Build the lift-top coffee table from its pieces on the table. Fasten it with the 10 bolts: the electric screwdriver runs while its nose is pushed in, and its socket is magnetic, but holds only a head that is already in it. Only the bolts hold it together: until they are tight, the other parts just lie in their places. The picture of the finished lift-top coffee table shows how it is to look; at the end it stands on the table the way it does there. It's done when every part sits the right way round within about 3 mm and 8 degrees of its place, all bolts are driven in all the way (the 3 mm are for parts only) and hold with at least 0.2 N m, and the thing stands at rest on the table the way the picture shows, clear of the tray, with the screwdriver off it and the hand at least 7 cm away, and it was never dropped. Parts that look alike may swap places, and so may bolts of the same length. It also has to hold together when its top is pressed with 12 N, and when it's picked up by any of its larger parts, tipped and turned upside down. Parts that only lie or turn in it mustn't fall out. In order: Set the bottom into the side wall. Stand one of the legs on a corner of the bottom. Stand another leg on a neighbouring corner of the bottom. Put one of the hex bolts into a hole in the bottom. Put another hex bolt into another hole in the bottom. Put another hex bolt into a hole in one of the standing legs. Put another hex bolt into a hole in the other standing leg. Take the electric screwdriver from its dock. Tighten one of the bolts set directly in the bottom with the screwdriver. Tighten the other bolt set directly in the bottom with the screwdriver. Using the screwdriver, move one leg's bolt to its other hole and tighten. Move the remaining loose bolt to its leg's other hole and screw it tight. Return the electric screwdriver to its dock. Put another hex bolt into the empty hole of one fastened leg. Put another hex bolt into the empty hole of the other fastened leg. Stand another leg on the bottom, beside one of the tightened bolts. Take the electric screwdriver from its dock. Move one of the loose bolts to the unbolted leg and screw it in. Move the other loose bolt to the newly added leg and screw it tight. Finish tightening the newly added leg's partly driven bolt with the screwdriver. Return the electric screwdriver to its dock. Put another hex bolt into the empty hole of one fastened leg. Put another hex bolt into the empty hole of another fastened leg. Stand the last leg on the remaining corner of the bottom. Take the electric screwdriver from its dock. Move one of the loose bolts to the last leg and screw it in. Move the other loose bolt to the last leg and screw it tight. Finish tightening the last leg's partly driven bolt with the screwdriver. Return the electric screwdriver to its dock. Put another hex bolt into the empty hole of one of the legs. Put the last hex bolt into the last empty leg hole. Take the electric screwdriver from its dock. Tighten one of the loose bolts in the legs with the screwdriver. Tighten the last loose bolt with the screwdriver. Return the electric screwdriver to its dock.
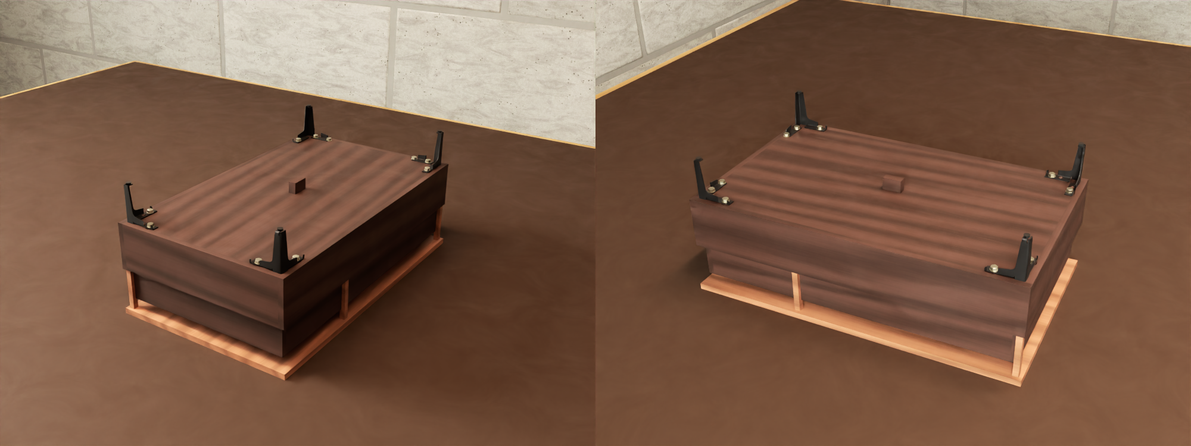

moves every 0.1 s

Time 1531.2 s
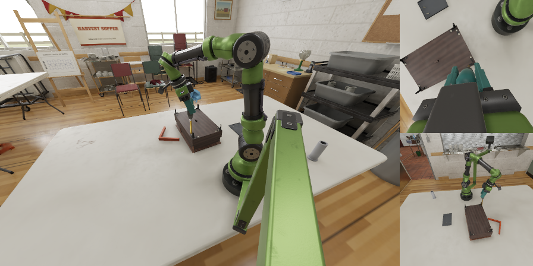C537 R495578397537593506515500401039e536510350

R500502500
R500502500
R500502500
R500502500
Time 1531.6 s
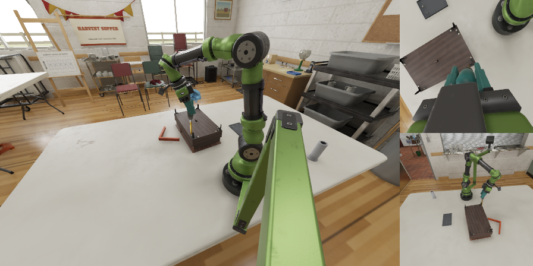C537 R495579397537593506515500401039e536510350

R500502500
R500502500
R500502500
R500502500
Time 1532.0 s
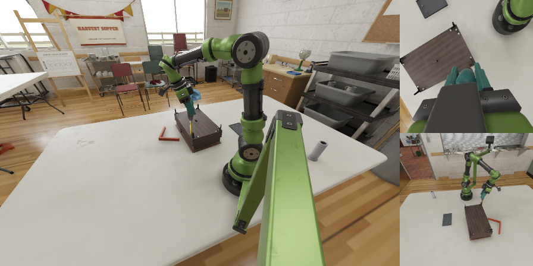C537 R495580397537593506515500401039e536510350

R499503500
hold
hold
hold
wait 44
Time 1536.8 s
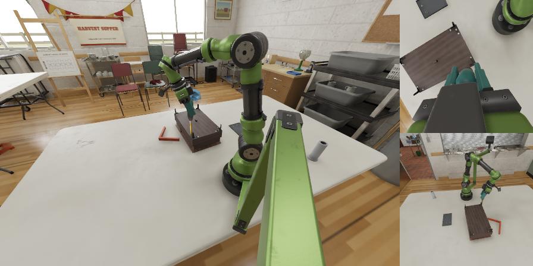C537 R495581397538592505515500401039e535511350

hold
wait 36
R501502499
R501502498
R500502497
